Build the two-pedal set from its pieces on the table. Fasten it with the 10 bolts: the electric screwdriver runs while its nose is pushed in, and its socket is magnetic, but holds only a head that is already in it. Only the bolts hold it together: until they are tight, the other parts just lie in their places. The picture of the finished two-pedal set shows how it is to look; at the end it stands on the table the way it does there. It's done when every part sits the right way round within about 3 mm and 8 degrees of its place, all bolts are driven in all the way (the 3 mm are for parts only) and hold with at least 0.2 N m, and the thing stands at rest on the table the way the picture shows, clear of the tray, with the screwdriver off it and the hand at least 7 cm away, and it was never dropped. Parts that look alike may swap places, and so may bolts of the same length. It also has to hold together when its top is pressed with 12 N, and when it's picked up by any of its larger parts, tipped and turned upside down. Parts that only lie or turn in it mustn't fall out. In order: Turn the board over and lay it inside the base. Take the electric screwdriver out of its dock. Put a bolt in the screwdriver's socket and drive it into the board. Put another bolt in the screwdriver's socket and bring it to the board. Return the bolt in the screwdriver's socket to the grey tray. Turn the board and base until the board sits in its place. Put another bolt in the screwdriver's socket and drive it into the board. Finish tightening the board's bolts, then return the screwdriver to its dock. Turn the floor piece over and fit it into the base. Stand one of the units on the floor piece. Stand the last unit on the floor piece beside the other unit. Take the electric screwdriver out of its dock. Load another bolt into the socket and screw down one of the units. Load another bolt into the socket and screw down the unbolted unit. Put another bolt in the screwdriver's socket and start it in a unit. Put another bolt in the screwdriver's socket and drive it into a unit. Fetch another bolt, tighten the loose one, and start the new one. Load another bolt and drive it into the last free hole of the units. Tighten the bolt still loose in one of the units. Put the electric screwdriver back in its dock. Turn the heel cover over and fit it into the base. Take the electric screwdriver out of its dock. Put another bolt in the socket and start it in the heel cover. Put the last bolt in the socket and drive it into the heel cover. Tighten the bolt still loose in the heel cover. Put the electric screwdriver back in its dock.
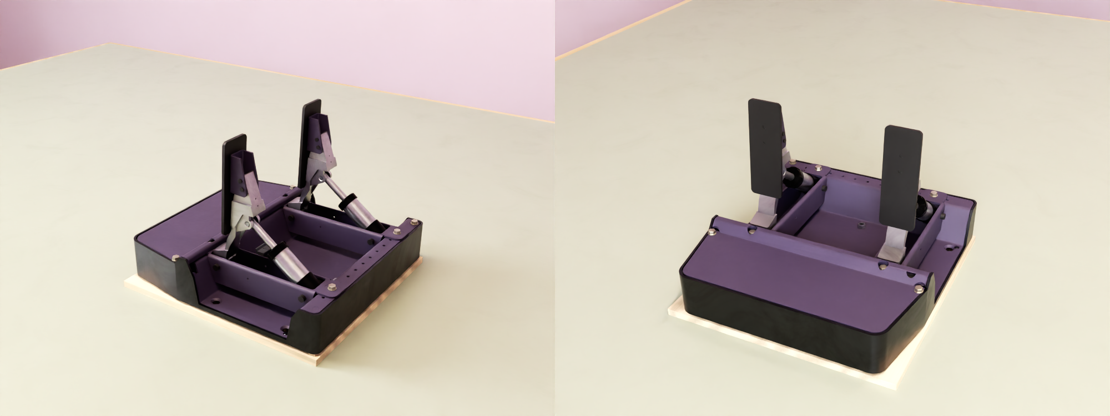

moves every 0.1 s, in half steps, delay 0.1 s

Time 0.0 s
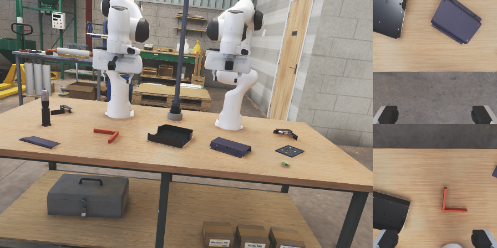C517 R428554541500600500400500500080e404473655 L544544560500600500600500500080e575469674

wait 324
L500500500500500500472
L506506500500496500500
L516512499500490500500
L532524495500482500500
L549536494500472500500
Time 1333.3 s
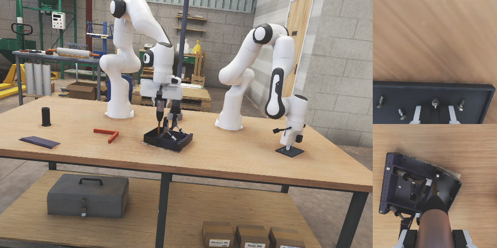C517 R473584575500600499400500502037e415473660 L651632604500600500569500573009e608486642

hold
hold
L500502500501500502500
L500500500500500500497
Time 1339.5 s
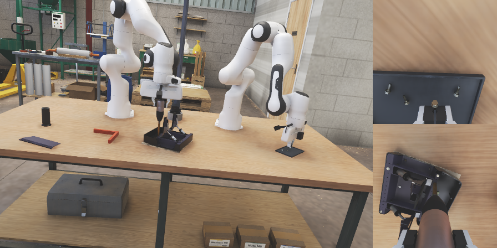C517 R473584575500600499400500502037e415473660 L651628603500600500569500573002e606483644

L463474492500494506500
R499508503 L444468490502488512500
L425460486501484515500
R498508501 L411460487501484516500
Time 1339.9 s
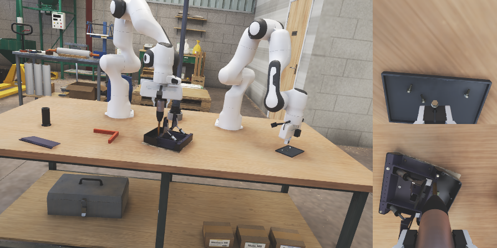C517 R473585575500600499400500502037e415474659 L643623602495600500565503576002e601479648

R500508500 L404462485503482520500
L401464484505482521500
L402462481505482520500
L400460482505482520500
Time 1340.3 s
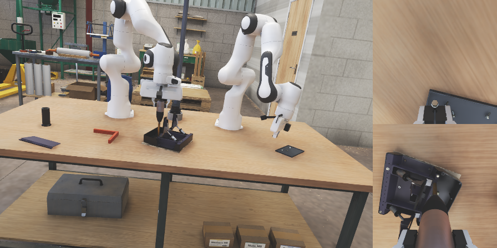C517 R473585575500600499400500502037e415474659 L624615599483598500553509584002e592474657

L401460484505482521500
L399462484507482521500
L401464484507482521500
L402464481509482520500
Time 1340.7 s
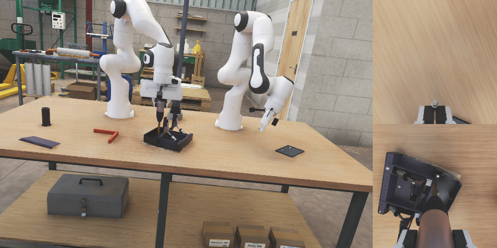C517 R473585575500600499400500501037e415474659 L603607595469595501539512591002e585471665

R498508501500500500500 L402462479510482522500
L400462480509482520500
L400466482509482520500
L400468482509484520500
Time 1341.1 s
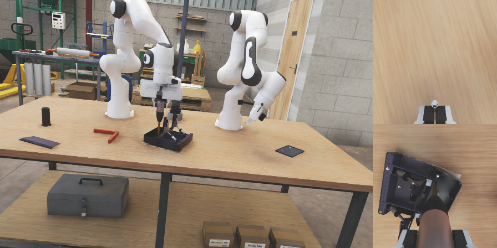C517 R473585575500600499400500502037e415474659 L582599591457590501524510597002e580469670

L400468480510484522500
L398464480510484522500
L406466484511486519500
R500506500 L417470487510488516500
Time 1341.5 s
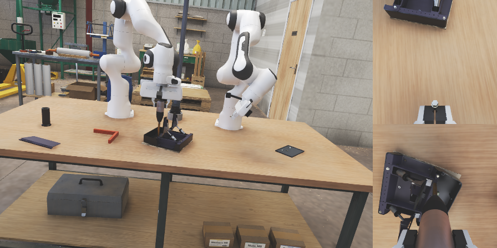C517 R473585575500600499400500502037e415474659 L563593587445584501512506599002e577469672

R500504500 L439480489506490513500
R501502502 L459488493503494509500
R499500503 L482494496502496506500
R498498501 L493498498
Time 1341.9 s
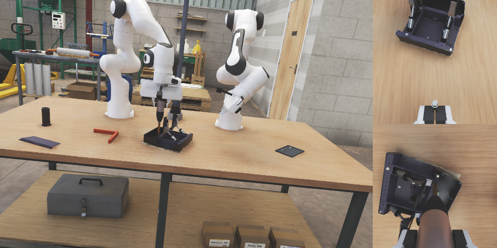C517 R473585575500600499400500502037e415474659 L547587585437577501503501600002e575469673

hold
R500498500
hold
hold
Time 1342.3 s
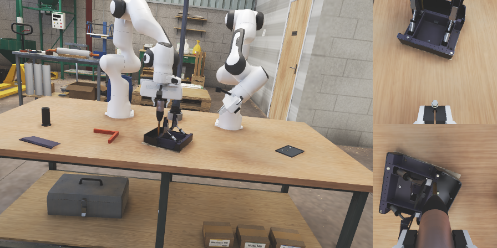C517 R473584575500600499400500502037e415473660 L546587585436577501502500600002e575469673

hold
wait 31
R500496500
hold
R498490501
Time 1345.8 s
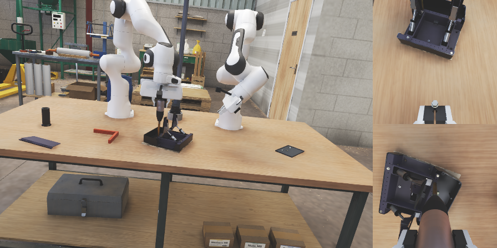C517 R473584575500600499400500502037e415473660 L546587585436577501502500600002e575469673

R498484501
R500472500
R502464499
R499444498
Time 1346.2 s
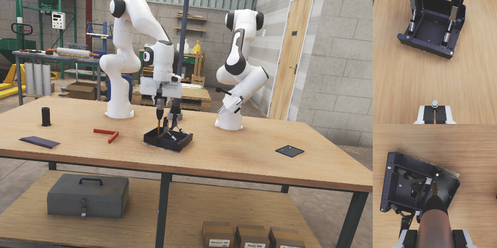C517 R473581575500600499400500502037e414473661 L546587585436577501502500600002e575469673

R497424499
R501408496
R505404496
R511408494
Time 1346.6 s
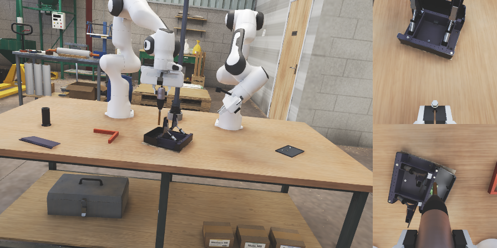C517 R473567574500600499400500502037e409471666 L546587585436577501502500600002e575469673

R520420495
R533448491
R548476485
R555510481
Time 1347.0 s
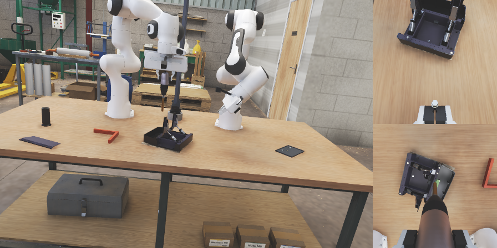C517 R477550573500600499400500502037e408470668 L546587585436577501502500600002e575469673

R559534480
R559552480
R555560483e546522463
R551566482
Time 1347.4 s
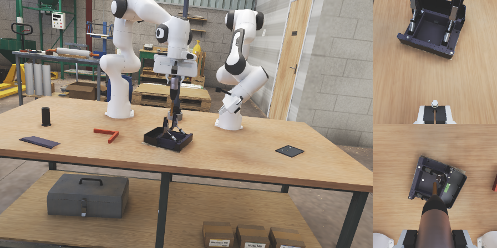C517 R489556569499600500400499502037e416474660 L546587585436577501502500600002e575469673

R547570482
R536566483
R530558488
R520544491
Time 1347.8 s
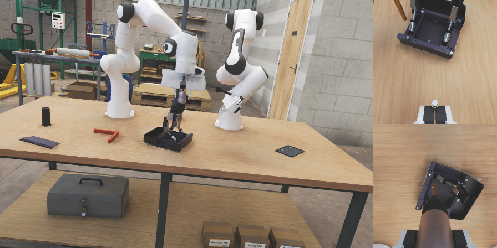C517 R499571566499600500400499502037e426480652 L546587585436577501502500600002e575469673

R511530496
R506512498
R502502499
hold
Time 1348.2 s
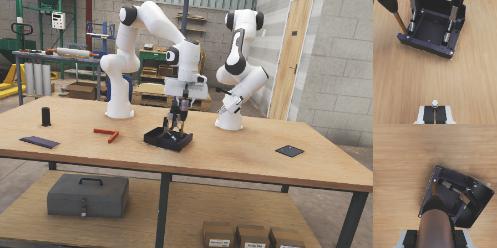C517 R502578564500600499400500502037e429482649 L546587585436577501502500600002e575469673

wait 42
R500502500
R500506500
R499510498
R499512498
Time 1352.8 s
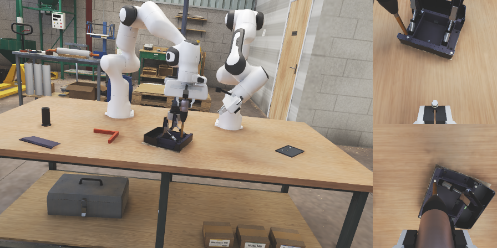C517 R502579564500600499400500502037e430483649 L546587585436577501502500600002e575469673

R499514498
R500512500
R500510500
R500508500
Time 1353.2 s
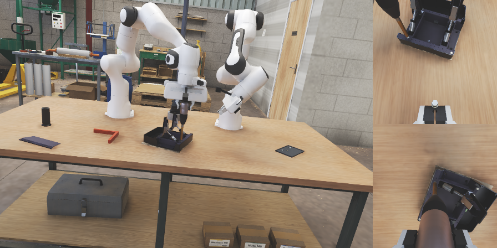C517 R502582564500600499400500502037e430483648 L546587585436577501502500600002e575469673

R500506500
R500502500
R500504500
hold
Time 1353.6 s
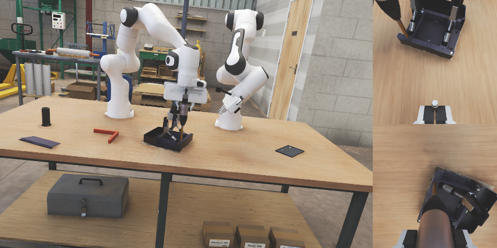C517 R502583564500600499400500502037e431484647 L546587585436577501502500600002e575469673

R498506501
R498508501
R500508500
R501510502
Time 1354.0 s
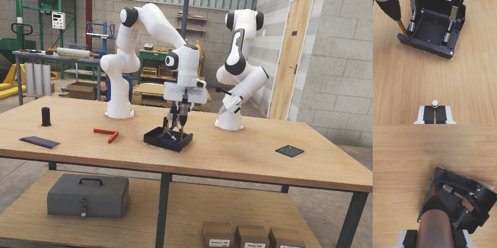C517 R502583564500600499400500502037e431484647 L546587585436577501502500600002e575469673

R499510503
R498510501
R498510501
R498510501
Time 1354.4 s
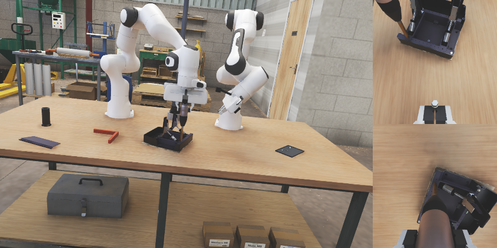C517 R502584564500600499400500502037e431484647 L546587585436577501502500600002e575469673

R499510503
hold
hold
hold
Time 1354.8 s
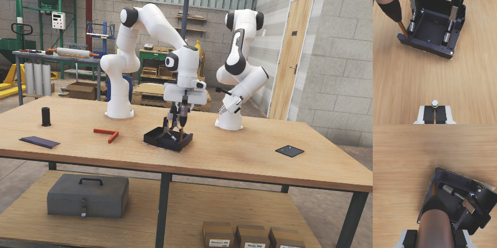C517 R502585564500600499400500502037e431484647 L546587585436577501502500600002e575469673

R500508500
hold
R500510500
hold
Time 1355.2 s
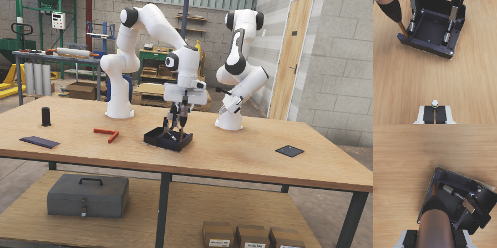C517 R502585564500600499400500502037e431484647 L546587585436577501502500600002e575469673

hold
hold
hold
hold
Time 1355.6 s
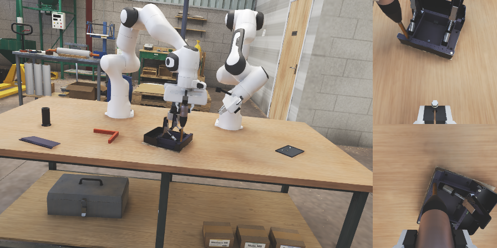C517 R502585564500600500400500502037e431484647 L546587585436577501502500600002e575469673

hold
hold
hold
hold
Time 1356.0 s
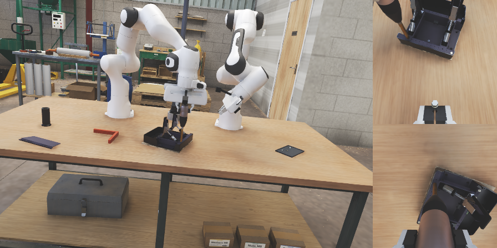C517 R502585564500600499400500502037e431484647 L546587585436577501502500600002e575469673

hold
hold
hold
hold
